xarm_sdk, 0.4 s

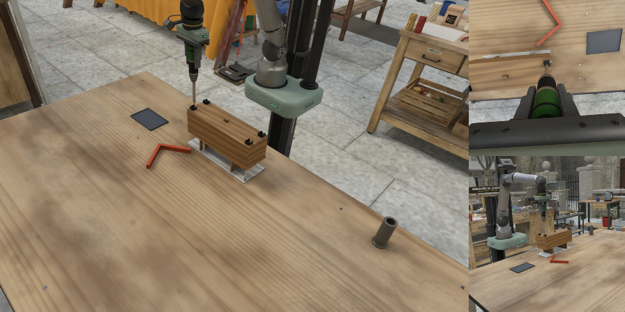R 553 49 1107, 0 0 -100, 1 -100 0, 33. Base. Camera 1249 896 1620, -57 -51 -65, -70 71 6
arm.set_servo_cartesian([553.3, 49.1, 1106.5, -179.9, 0.2, 0.7])
arm.set_gripper_position(254)
base.move(0.0, 0.0, 0.0)

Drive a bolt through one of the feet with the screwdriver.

arm.set_servo_cartesian([554.8, 49.4, 1092.2, -180.0, 0.9, 0.7])
arm.set_gripper_position(177)
base.move(0.0, 0.2, 0.0)
